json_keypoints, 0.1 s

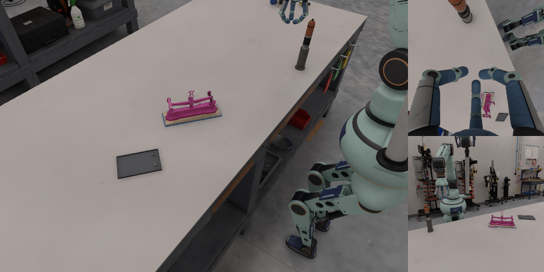R 411 -178 271, -2 0 -100, -46 89 0, 20, tips 0 -25 143, 12 7 140, -12 7 140. Base. Camera -11 951 836, 42 -55 -73, -80 -60 -1
{"arm": {"points": [412.9, -178.1, 391.2, 420.2, -196.1, 271.2, 402.0, -160.7, 271.4], "thumb": [0.0, -24.7, 142.5], "index": [12.4, 7.4, 139.9], "middle": [-12.5, 7.4, 139.8]}, "base": [0.0, 0.0, 0.000]}

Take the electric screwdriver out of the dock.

{"arm": {"points": [396.4, -226.0, 396.3, 407.5, -264.0, 276.7, 383.7, -191.6, 275.8], "thumb": [0.0, -36.3, 146.8], "index": [30.9, 17.9, 146.5], "middle": [-31.4, 18.2, 146.3]}, "base": [0.0, 0.1, 0.000]}
